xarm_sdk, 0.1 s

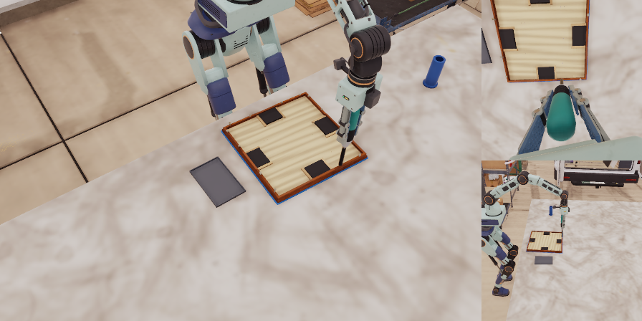R 657 -99 162, 0 0 -100, -17 99 0, 35. Base. Camera 1214 -796 1099, -53 34 -78, 56 83 -1
arm.set_servo_cartesian([656.8, -99.0, 162.3, -179.8, -0.1, -170.5])
arm.set_gripper_position(215)
base.move(0.0, 0.0, 0.0)

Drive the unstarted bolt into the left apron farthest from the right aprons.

arm.set_servo_cartesian([656.1, -98.6, 157.8, -179.9, -0.3, -170.5])
arm.set_gripper_position(1)
base.move(0.0, -0.1, 0.0)
